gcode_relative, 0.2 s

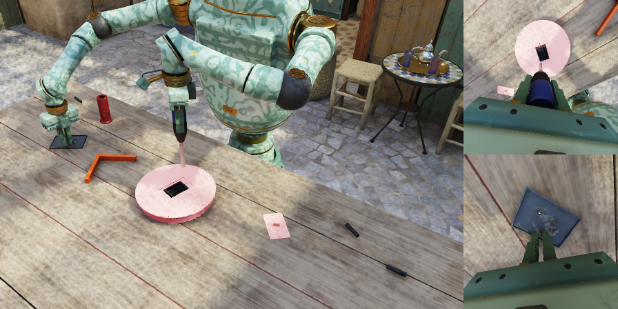R 501 -452 26, 0 0 -100, -98 19 0, 9. L 462 51 262, 1 0 -100, -71 -70 -1, 37. Base. Camera 1134 675 836, -67 -45 -60, -57 82 1

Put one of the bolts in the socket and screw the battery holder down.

T1 G91 G1 X-1.2 Y-6.2 Z-6.1 A0.2 B0.1 C0.8 S9.7
T2 G91 G1 X0.0 Y0.0 Z0.0 A0.0 B0.0 C0.0 S27.1
